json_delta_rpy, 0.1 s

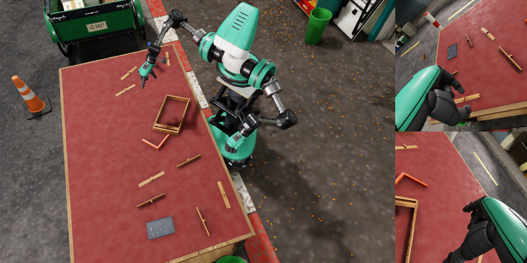R 507 -354 275, 0 0 -100, 100 0 0, 71, tips 15 -12 123, 15 104 124, 6 44 76, -10 40 69, -22 38 62. L 541 350 262, 0 -1 -100, -96 26 0, 14, tips 15 -26 124, 15 -67 126, 7 -43 75, -10 -40 66, -21 -39 59. Base. Camera 1233 755 1579, -41 -39 -83, -67 74 -2

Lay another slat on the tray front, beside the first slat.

{"right": {"position": {"x": 0.1, "y": -2.6, "z": -1.7}, "rotation": {"roll": -0.2, "pitch": 0.0, "yaw": 0.0}, "grip": 0.67, "thumb": {"thumb_x": 0.1, "thumb_y": 4.3, "thumb_z": 0.4}, "index": {"index_x": 0.1, "index_y": -5.5, "index_z": 0.6}}}
